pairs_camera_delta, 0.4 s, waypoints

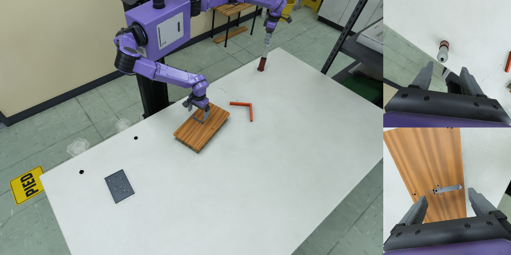R 34 -77 1287, -1 61 79, -80 -48 36, 94. L 470 -550 1484, -1 61 79, -41 72 -56, 62. Base. Camera 1088, 0 -61 -79

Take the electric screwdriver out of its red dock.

R: position x=+0 y=+0 z=+0 | L: position x=+15 y=-9 z=+7 rotation rx=+0.0 ry=+2.2 rz=+2.1 | base forward=+0 left=+0 turn_left=+0.0
